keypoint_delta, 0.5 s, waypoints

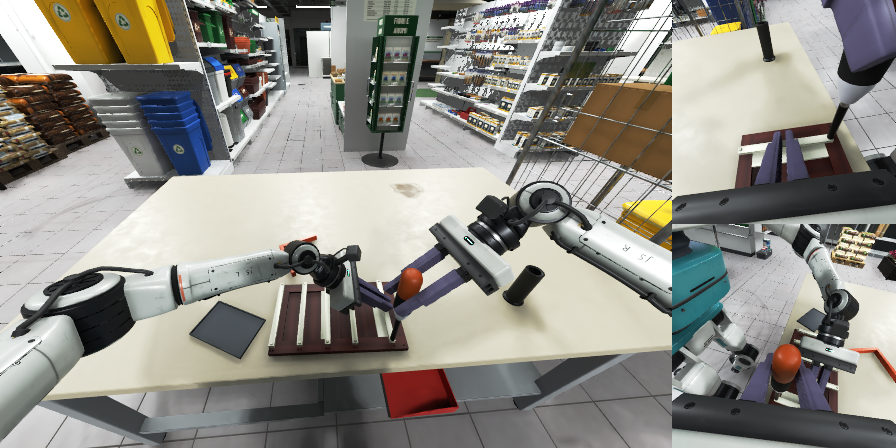R 110 352 237, -74 64 -19, -25 0 97, 35. L 123 499 320, 74 67 3, 4 0 -100, 8. Base. Head -4 38. Camera 537, 0 61 79, 100 0 0

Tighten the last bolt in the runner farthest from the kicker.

R500503500497502509502502491 L500501500500500496500500505 B500500500
